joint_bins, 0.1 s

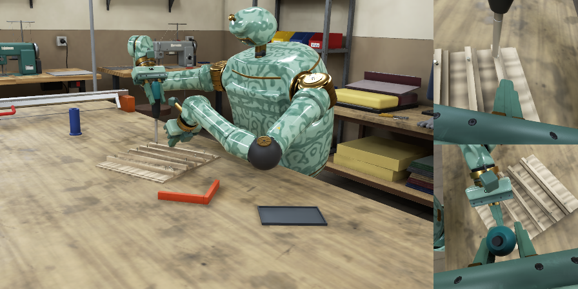R joints 94 54 -45 118 -105 110 -59, 488 -161 179, 1 57 -82, 100 0 1, 30. L joints 83 18 -71 114 -130 74 -24, 461 -111 37, 0 -72 -69, -100 1 -1, 0. Torso joints 119. Base. Camera 1206 1175 439, -57 -78 -26, -81 58 2

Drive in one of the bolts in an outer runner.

127 129 128 128 128 127 128 3 128 128 128 128 128 128 128 0 128 128 128 128
